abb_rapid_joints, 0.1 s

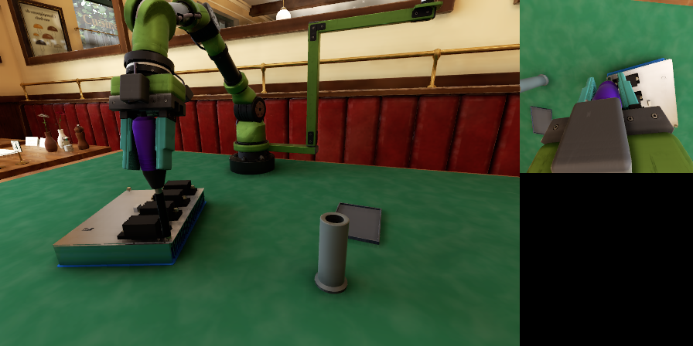R joints 11 37 33 74 -39 63 -10, 565 106 186, 34 11 -93, 29 -96 -1, 41. Camera 831 410 283, -86 -40 -31, -40 91 -4
MoveAbsJ [11.1,37.2,33.4,74.4,-38.9,62.6,-10.4], vmax, fine, tool0;
g_MoveTo 40.8;

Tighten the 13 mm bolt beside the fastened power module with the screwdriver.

MoveAbsJ [11.1,36.9,33.3,75.8,-38.7,60.1,-8.9], vmax, fine, tool0;
g_MoveTo 1.2;
